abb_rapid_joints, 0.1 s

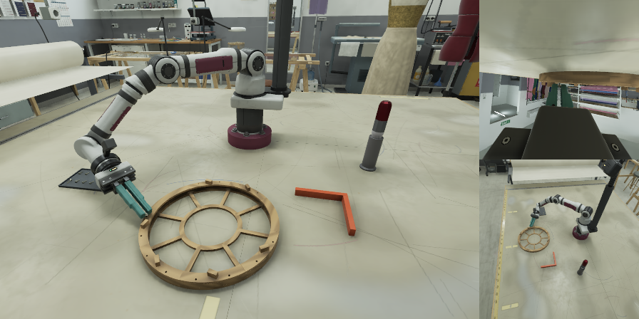R joints 43 83 50 33 101 16, 494 -167 37, 45 80 -39, -86 50 2, 6. Camera 882 136 418, -85 -17 -49, -19 98 -1
MoveAbsJ [43.3,82.6,50.0,32.7,101.5,16.0], vmax, fine, tool0;
g_MoveTo 6.0;

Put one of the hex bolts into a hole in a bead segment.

MoveAbsJ [43.6,84.2,48.1,32.6,103.7,15.3], vmax, fine, tool0;
g_MoveTo 0.0;
